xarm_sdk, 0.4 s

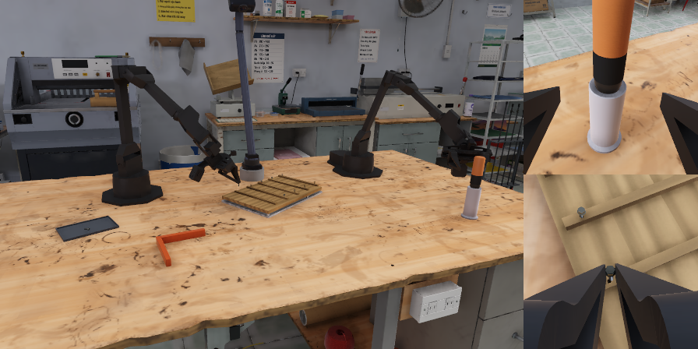R 221 -129 828, -5 58 -81, 99 15 5, 6. L 548 559 897, 77 -54 -34, -58 -82 1, 63. Camera 1417 -471 1230, -90 33 -29, 34 94 1
right.set_servo_cartesian([221.1, -129.3, 827.8, 176.5, -35.4, 100.9])
right.set_gripper_position(78)
left.set_servo_cartesian([547.6, 558.5, 897.0, 179.0, -70.0, -34.3])
left.set_gripper_position(811)

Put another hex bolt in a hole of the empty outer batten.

right.set_servo_cartesian([220.7, -129.6, 821.5, 177.6, -35.5, 98.8])
right.set_gripper_position(0)
left.set_servo_cartesian([547.6, 558.4, 897.2, 179.3, -70.1, -34.7])
